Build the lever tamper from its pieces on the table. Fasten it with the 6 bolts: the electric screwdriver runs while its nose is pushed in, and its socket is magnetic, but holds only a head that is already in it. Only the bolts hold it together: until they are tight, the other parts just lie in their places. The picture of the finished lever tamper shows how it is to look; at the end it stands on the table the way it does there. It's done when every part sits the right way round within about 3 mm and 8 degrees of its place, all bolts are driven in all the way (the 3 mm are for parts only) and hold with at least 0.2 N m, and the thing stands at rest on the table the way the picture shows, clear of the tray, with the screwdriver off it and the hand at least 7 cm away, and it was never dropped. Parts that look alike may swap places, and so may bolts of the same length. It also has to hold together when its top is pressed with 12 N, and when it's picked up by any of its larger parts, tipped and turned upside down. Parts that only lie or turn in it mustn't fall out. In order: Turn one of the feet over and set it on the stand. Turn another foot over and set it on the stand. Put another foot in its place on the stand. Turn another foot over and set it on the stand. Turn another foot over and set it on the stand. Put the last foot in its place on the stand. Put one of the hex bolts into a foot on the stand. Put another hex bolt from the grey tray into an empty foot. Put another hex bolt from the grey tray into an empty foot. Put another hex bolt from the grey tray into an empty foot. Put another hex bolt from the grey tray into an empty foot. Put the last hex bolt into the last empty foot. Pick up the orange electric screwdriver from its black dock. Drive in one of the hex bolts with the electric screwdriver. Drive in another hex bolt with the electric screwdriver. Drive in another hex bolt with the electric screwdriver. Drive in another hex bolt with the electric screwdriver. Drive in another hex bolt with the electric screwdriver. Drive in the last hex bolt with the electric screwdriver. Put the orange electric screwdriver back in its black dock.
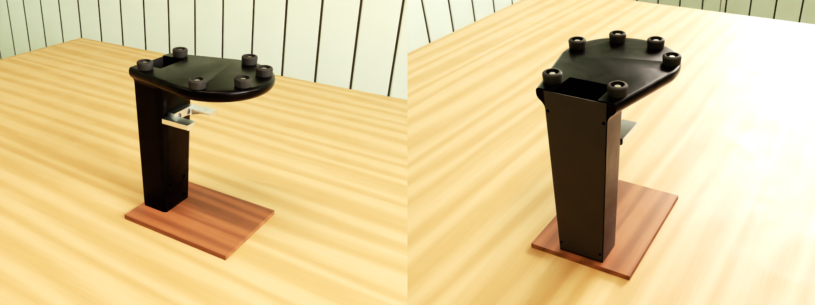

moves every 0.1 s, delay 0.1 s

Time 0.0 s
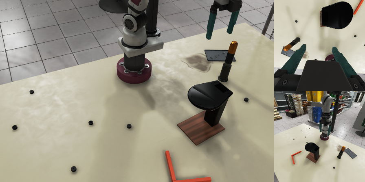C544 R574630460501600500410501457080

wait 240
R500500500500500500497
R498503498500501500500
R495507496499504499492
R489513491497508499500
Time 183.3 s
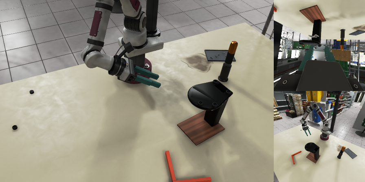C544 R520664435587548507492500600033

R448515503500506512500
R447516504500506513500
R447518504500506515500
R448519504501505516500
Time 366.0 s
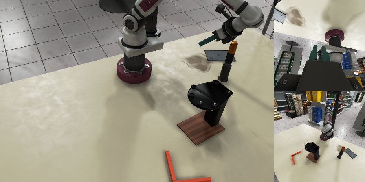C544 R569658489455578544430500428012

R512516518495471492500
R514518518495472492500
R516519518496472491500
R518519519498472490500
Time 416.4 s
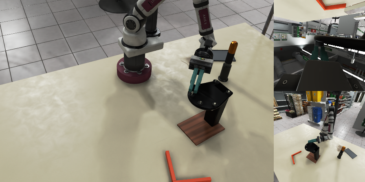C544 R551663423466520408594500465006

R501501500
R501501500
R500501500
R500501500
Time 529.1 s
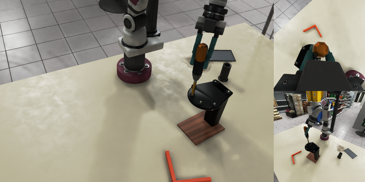C544 R550634421480588456410501543030

R501489502498500501500
R501488502498500501500
R501490502499500501500
hold
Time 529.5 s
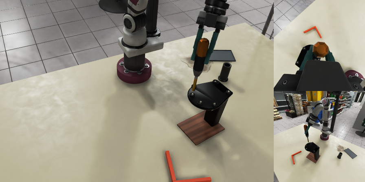C544 R550629421479587454410501543030

hold
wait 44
R500500499
R500502497502500500500
R501504494505500500500
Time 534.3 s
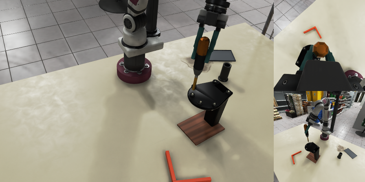C544 R550629421479587455410500543030

R501506492506500500500
R500506492505500500500
R500506494504500500500
R500505496503500500500
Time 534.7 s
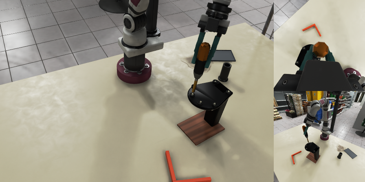C544 R551632418479590462410497543030

R501503499
R501502500
R501501501
R500500501
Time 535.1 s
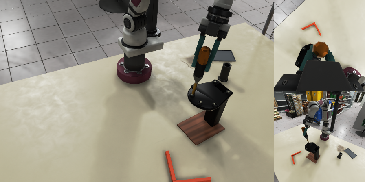C544 R551634417479591464410496543030

R500500501
hold
R500500500
R499500500
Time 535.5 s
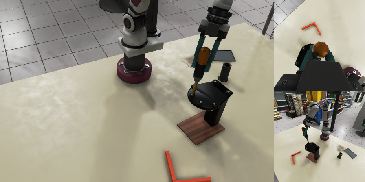C544 R551634418479591464410496543030

R499501500
hold
hold
R500501500
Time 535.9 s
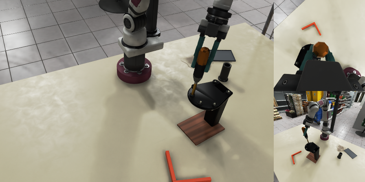C544 R551635418479591464410496543030

hold
hold
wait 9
R500501500500499500500
R501500500500497500500
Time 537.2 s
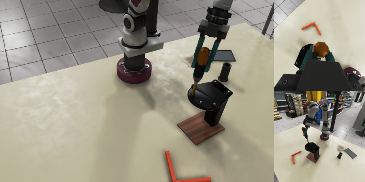C544 R551635418479591464410496543030

R501500500500494500500
R500500500500492499500
R500500500500491499500
R501500500500491499500
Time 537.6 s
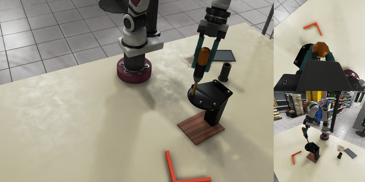C544 R551635417482591463407497535030

R501500500500491499500
R500500500500490499500
R500500499500490499500
R501500500500490499500
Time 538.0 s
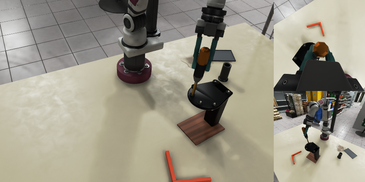C544 R551635417490591460402498520030

R501500500500491499500
R500501500500492499500
R500501500500494499500
R500501500500495500500
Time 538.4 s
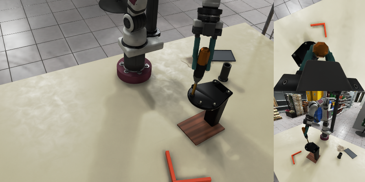C544 R551635417497591460400500507030

R500501500500497500500
hold
R500501500
hold
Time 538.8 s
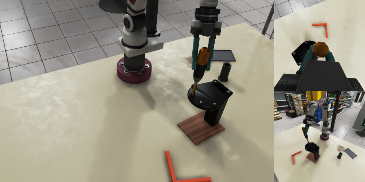C544 R552635417499591460400500503030

R500501500500500500500
hold
hold
hold
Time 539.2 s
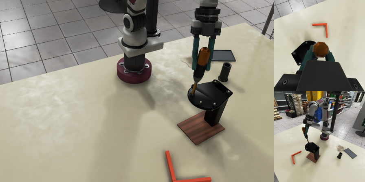C544 R552635417499591460400500502030

hold
R500499500
R500497500
R500495501499500500500
R500492503497500500500
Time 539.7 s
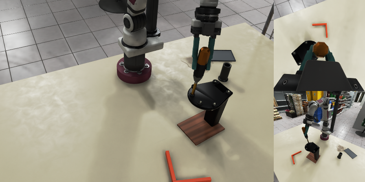C544 R552634418499591459400500503030

R500490506494500500500
R499489508493500500500
R499490507494500500500
R500492505496500500500
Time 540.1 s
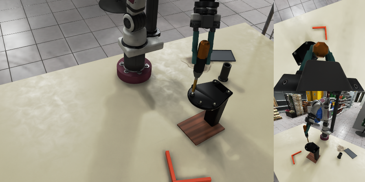C544 R551630420499587451400500502030

hold
R500498501
hold
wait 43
R500502500
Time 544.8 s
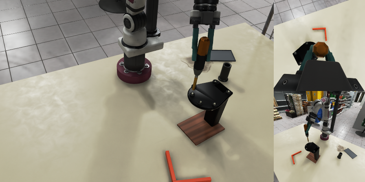C544 R551629421499586450400501503030

R500505501
R501507502
R501507501
R501506501
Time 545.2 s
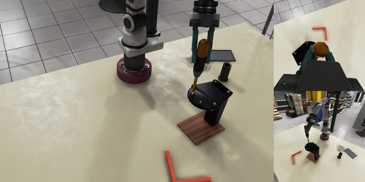C544 R552632421499586450400501503030

R500504501
R500502500
R500501500
hold
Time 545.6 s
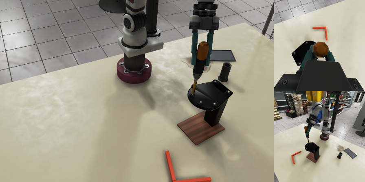C544 R552634421499587450400501503030

R500500500
R500500500
R500500501
R500500501
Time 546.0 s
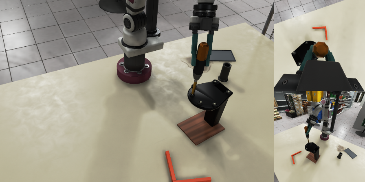C544 R552634421499586450400501503030

hold
R500501500
hold
hold
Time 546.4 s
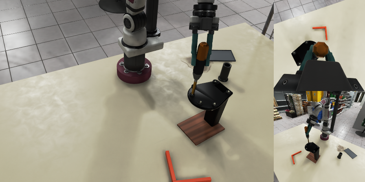C544 R552634422499586450400501503030

hold
hold
hold
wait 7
R499501500499502500500
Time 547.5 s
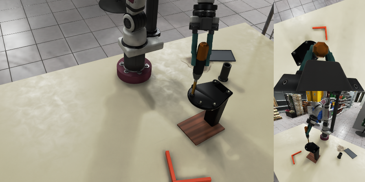C544 R552634422499586450400500503030

R499500500499504500500
R499499500500506500500
R499498501500507500500
R500499500500509500500
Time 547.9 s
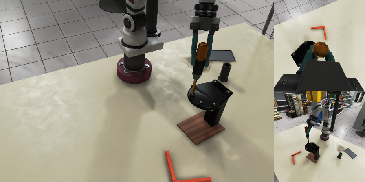C544 R551634422495586450401500511030

R500500500500509500500
R500499500500510500500
R499499500499510500500
R500500500500510500500
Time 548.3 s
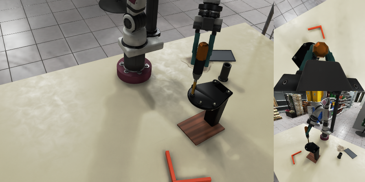C544 R551634422487586451403500526030

R500499501500510500500
R500499501500509500500
R500499500500508499500
R500500500500506500500
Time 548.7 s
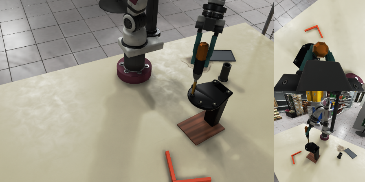C544 R551634422481586453408501539030

R500500500499505500500
hold
R500500500500501500500
hold
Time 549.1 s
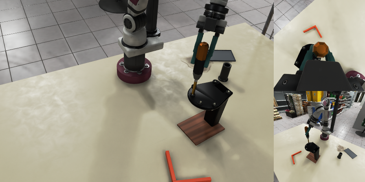C544 R551634422479586454410501543030

hold
hold
hold
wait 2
R500500500
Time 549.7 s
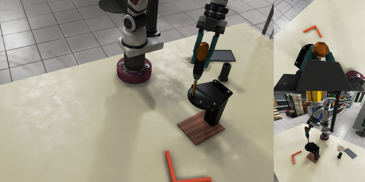C544 R551634422479586454410501543030

R500498500
R499496500
R499492500
R499490500
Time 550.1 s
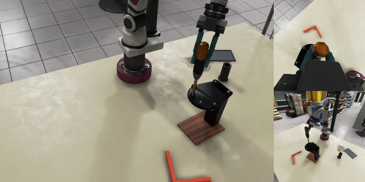C544 R551633422479586454410501543030

R499489499
R499489498
R499493498
hold
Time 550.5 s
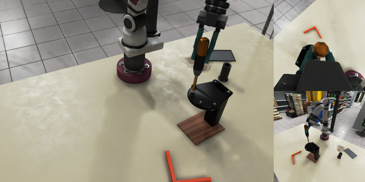C544 R550629421479586454410501543030

hold
hold
R500499501
hold
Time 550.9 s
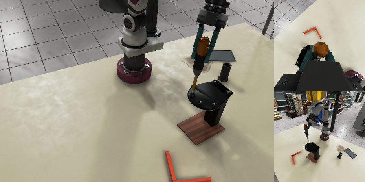C544 R550629421479586454410501543030

hold
hold
hold
hold
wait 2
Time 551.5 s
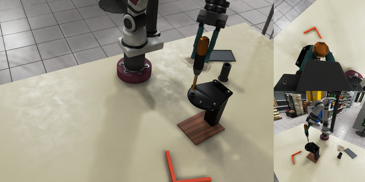C544 R550629421479586454410501543030

hold
hold
hold
hold
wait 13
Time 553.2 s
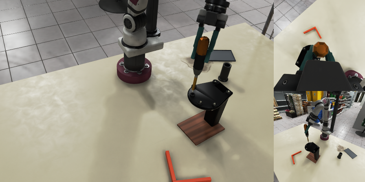C544 R550629421479586454410501543030

hold
hold
hold
hold
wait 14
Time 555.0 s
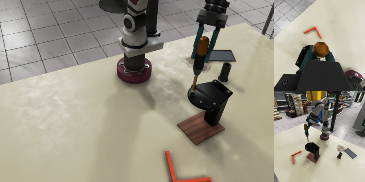C544 R550629421479586454410501543030

hold
hold
hold
hold
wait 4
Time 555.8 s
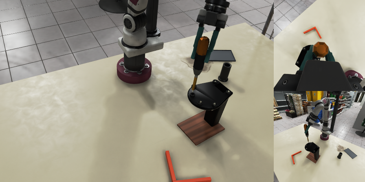C544 R550629421479586454410501543030

hold
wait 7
R501502501
R501506502
R501507501
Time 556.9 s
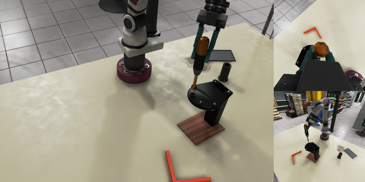C544 R550629422479586454410501543030

R501505501
R501503500
hold
R500501500
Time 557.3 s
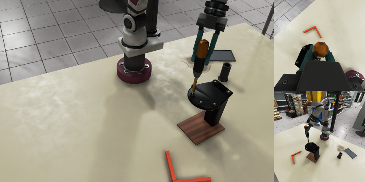C544 R551632422479586454410501543030

hold
hold
hold
R500500500
R500501501
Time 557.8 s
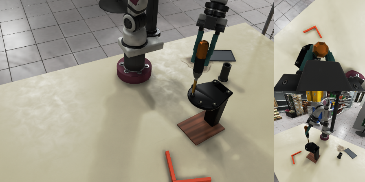C544 R551633422479586454410501543030

hold
hold
R500500500
hold
hold
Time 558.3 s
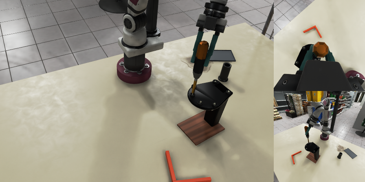C544 R551633422479586454410501543030

R500499501
hold
hold
hold
hold
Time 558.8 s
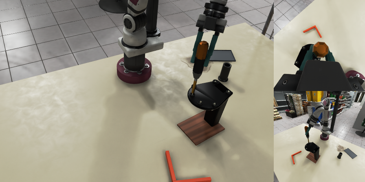C544 R551633422479586454410501543030

hold
hold
hold
hold
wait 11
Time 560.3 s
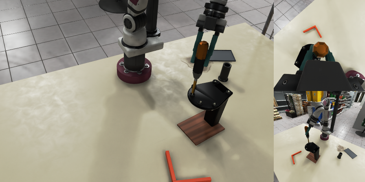C544 R551633422479586454410501543030

hold
hold
hold
hold
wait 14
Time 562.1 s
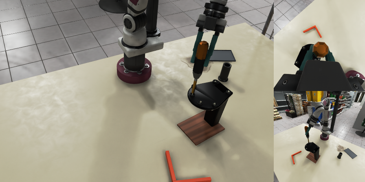C544 R551633422479586454410501543030

hold
hold
hold
hold
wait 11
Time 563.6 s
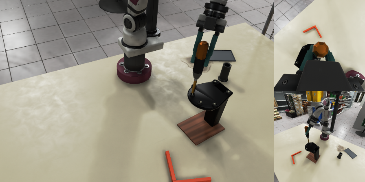C544 R551633422479586454410501543030

hold
hold
hold
hold
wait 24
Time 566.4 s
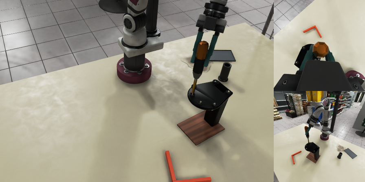C544 R551633422479586454410501543030

hold
hold
hold
hold
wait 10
